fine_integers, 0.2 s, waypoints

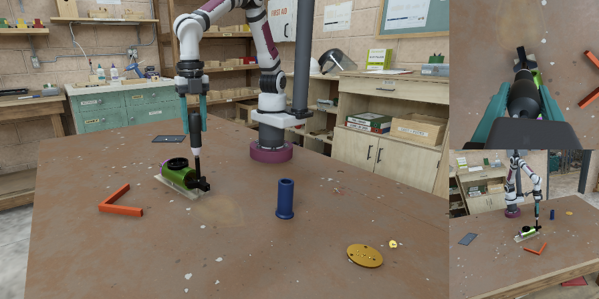R 383 126 211, 0 -1 -100, 98 -17 0, 37. Camera 679 774 408, -48 -80 -35, -85 52 -3
38287,12570,21102,23991,20117,-158,3730

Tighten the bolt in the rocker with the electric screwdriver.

38287,12571,20502,23910,20072,-54,2728
